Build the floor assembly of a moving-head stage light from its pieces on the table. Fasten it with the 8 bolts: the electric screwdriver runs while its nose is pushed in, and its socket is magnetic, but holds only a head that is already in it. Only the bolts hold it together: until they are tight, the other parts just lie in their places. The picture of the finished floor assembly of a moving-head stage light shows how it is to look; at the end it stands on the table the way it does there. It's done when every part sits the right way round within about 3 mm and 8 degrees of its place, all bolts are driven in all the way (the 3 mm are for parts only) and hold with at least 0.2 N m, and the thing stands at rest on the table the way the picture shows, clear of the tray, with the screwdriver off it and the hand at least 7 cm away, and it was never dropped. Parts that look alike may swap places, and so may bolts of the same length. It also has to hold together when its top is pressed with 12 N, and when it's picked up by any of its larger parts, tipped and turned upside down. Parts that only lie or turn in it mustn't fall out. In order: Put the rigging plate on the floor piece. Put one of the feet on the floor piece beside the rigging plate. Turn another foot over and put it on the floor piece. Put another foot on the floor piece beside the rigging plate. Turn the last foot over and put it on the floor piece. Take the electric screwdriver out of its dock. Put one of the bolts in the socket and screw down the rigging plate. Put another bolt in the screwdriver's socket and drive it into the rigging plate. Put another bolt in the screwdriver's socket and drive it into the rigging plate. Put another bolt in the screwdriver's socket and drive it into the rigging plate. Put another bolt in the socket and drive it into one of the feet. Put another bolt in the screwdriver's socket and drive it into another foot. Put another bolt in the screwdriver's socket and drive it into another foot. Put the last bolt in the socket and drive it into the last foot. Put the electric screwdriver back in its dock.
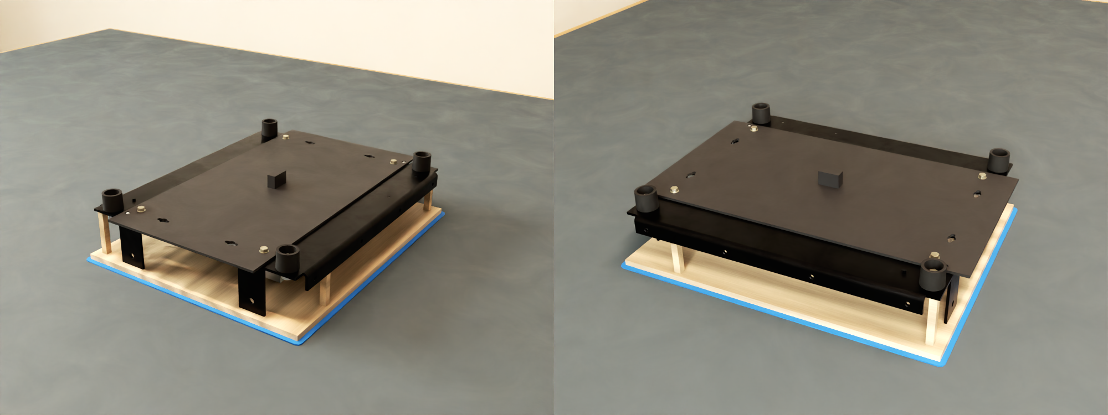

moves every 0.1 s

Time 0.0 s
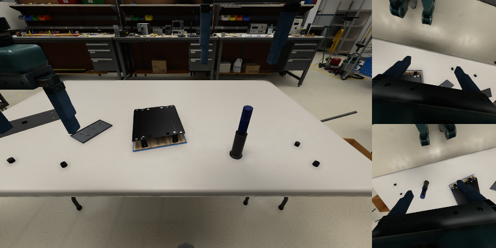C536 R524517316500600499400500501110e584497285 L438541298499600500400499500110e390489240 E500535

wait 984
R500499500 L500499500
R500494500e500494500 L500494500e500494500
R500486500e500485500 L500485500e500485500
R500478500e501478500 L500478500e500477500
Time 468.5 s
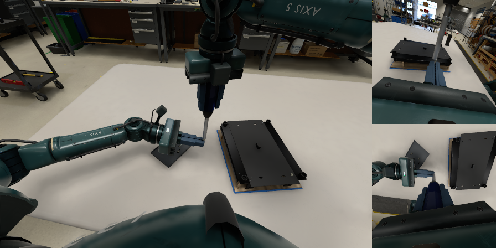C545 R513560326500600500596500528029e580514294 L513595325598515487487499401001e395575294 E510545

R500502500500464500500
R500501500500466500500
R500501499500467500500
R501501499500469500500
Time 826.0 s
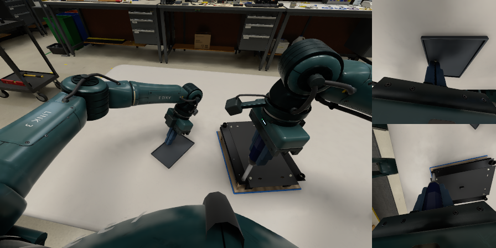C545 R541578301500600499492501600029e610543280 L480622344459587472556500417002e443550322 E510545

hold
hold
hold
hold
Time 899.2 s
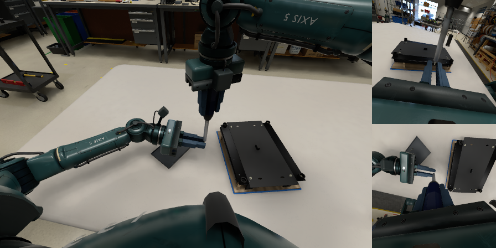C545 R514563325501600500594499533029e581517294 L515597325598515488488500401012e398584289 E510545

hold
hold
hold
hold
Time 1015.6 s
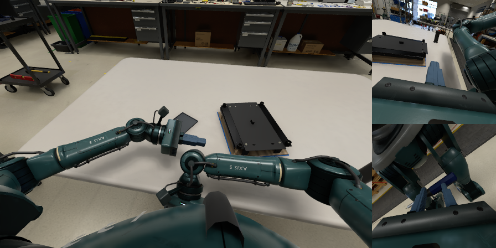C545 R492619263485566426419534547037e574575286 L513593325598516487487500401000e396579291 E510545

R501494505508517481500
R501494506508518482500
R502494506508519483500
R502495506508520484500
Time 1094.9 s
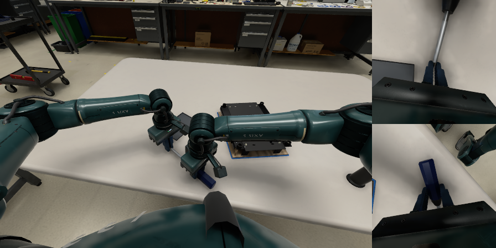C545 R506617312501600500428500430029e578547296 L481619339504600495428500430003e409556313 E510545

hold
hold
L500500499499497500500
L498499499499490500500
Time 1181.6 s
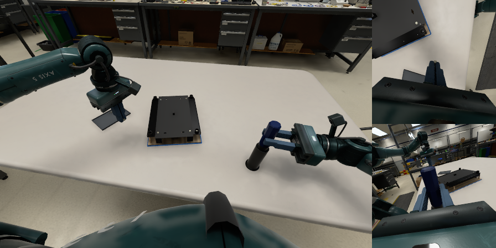C544 R558584323403500524524502597029e631566239 L447588342497600503448501414002e389543296 E510545

R500500500500500500523
hold
hold
hold
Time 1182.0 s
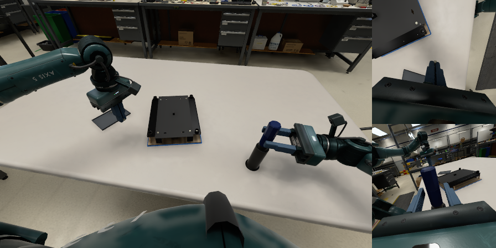C544 R558584323403500524524502597052e631566239 L447588342497600503448501414002e389543296 E510545

hold
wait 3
R500499500
R500492499
R500483499
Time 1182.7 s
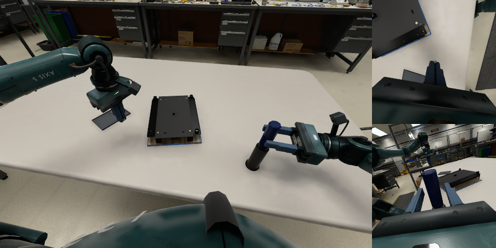C544 R558582323403500524524502597052e631565239 L447588342497600503448501414002e389543296 E510545

R500474500
R500469502
R500467501
R499466500500500499500
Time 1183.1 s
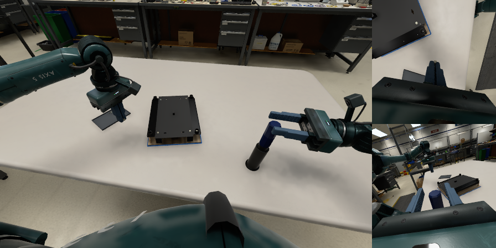C544 R558568323403501524524502597052e633560238 L447589342497600503448501414002e389543296 E510545

R494473501498500493500
R487482504496500485494
R483493505494499478500
R483500505493500473500
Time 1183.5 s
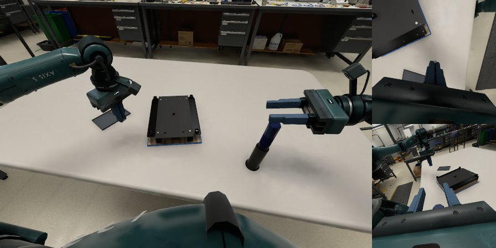C544 R552562325407528522524502597046e634553243 L447588342497600503448501414002e389543296 E510545

R487503504493500472500
R492502502493500472500
R496500501492500471500e492474530
R499500500492501470500
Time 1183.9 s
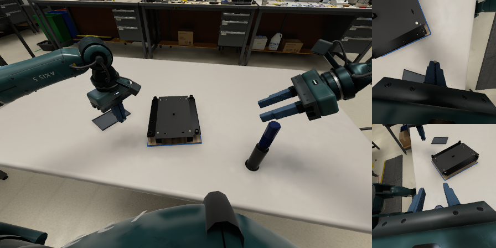C544 R549563326424562518524501597046e631544254 L447589342497600503448501414002e389543296 E510545

R504506499493501470500
R508513497493500471500
R513512496492500472500
R517509495492500472500
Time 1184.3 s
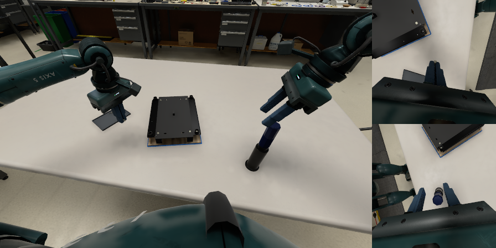C544 R553567325464593509525501597046e625535267 L447589342497600503448501414002e389543296 E510545

R519505495493500473500
R519503495494499475500e485480517
R515502496495499481500
R510501497497500487500
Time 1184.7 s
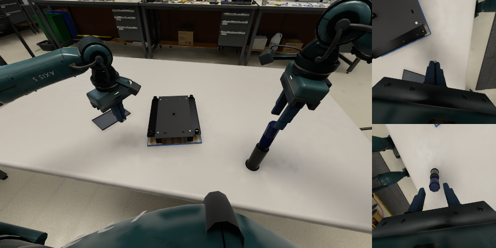C544 R560568323496600501525500597046e619527274 L447589342497600503448501414002e389543296 E510545

R505500499498500494500
hold
R500500500500500500500
hold
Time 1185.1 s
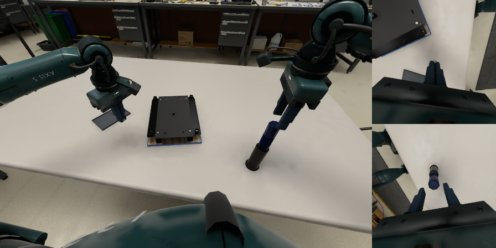C544 R561568323500600500525500597046e618526275 L447589342497600503448501414002e389543296 E510545

hold
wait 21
R500501500
R499505500
R499512500500501500500
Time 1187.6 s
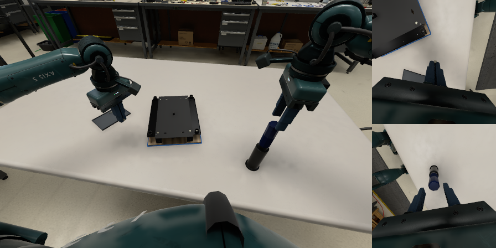C544 R561570323500600500525500597046e618527275 L447589342497600503448501414002e389543296 E510545

R498520500
R498527500
R499530500
R500530501
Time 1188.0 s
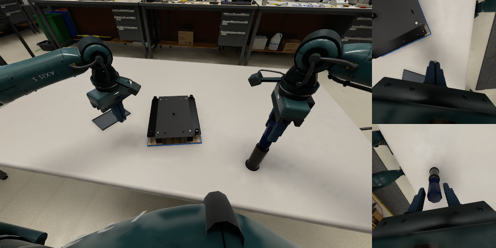C544 R560582323500600500526500597046e619532275 L447589342497600503448501414002e389543296 E510545

R501525501
R502520500
R502516499
R501512500
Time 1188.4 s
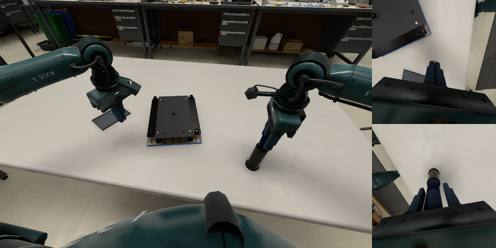C544 R561590323500600500526500597046e619536275 L447589342497600503448501414002e389543296 E510545

R500508500
hold
hold
hold
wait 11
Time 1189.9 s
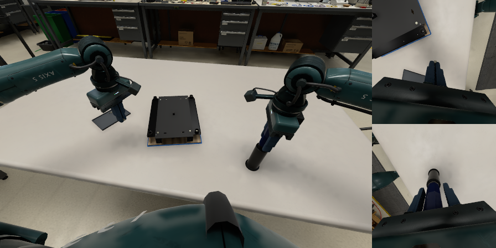C544 R561591323500600500526500597046e619537275 L447589342497600503448501414002e389543296 E510545

R501502499
R502502498500500500460
R501502499500500500460
R500501500500500500460
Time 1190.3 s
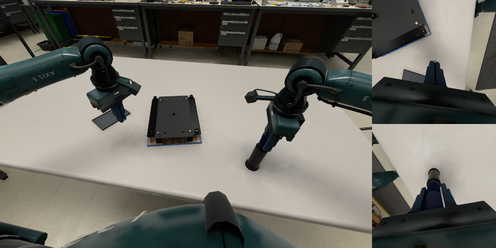C544 R561592322500600500526500597031e620537274 L447589342497600503448501414002e389543296 E510545

R500500500499500500465
hold
R500500500500500500500
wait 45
R500499500
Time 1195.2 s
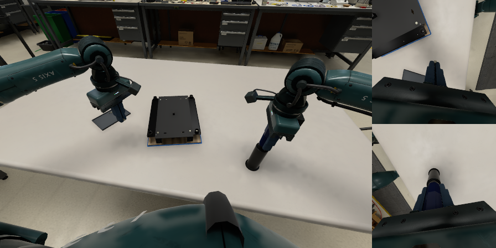C544 R562592322500600499526501597029e620537275 L447589342497600503448501414002e389543296 E510545

R500494500
R500486499
R500475499
R501467500
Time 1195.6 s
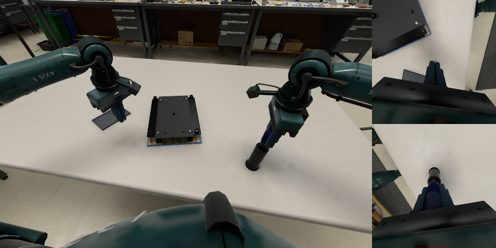C544 R562586322500600499526501597029e620535274 L447589342497600503448501414002e389543296 E510545

R500462501e498481500
R498458500
R498457498
R498457498
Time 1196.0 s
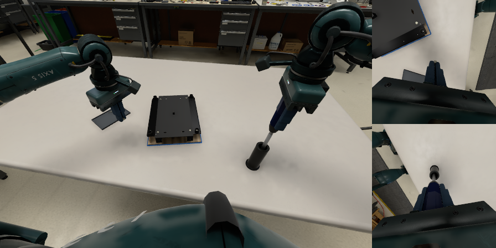C544 R561567322500600499529501596029e617525273 L448587345497600503446501416002e389541300 E510545

R498459498
R498460498e494473498
R499469499e496472496
R501479500
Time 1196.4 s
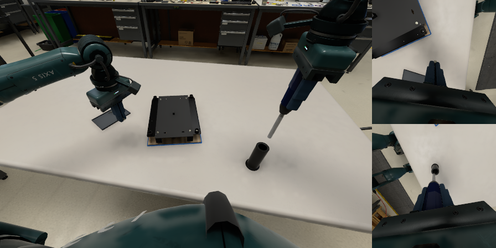C545 R561552321500600499526501597029e616516274 L447588342497600503448501414002e389542296 E510545

R501489501e498491498
hold
hold
hold
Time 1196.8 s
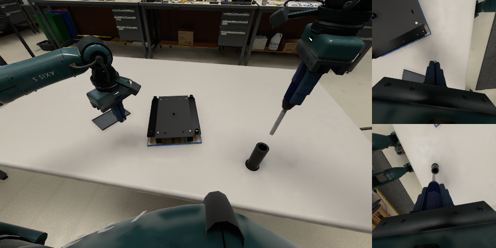C544 R561549321500600499526501597029e616514274 L447589342497600503448501414002e389543296 E510545

hold
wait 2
B500501500
B501503500
B503507500
